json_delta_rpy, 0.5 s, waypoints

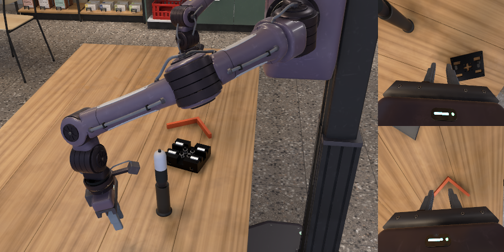R 402 -234 133, 0 0 -100, -96 28 0, 36. L 472 438 112, -19 -8 -98, -27 96 -3, 26. Base. Camera 143 1197 896, 15 -83 -53, -99 -17 -3

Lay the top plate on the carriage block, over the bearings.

{"right": {"position": {"x": 0.1, "y": 0.2, "z": 0.0}}, "left": {"position": {"x": -33.9, "y": 98.6, "z": -20.3}, "rotation": {"roll": 4.3, "pitch": -7.5, "yaw": 14.5}}, "base": {"forward": 0.1, "left": 0.0, "turn_left": 0.0}}
